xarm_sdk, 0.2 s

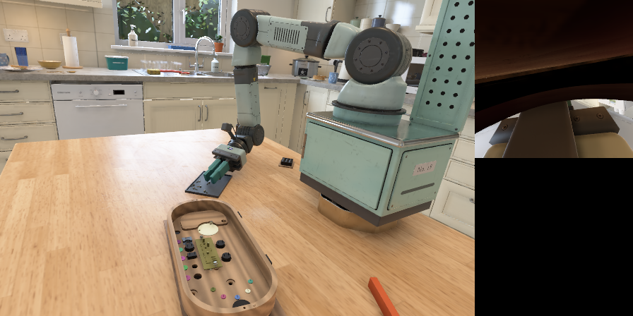R 281 -285 23, 82 42 -39, -45 89 0, 13. Camera 606 414 370, -47 -81 -35, -87 48 7
arm.set_servo_cartesian([280.6, -284.9, 22.7, 179.8, 66.9, -153.2])
arm.set_gripper_position(121)

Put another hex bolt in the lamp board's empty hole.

arm.set_servo_cartesian([279.9, -285.6, 20.7, 179.6, 66.7, -153.4])
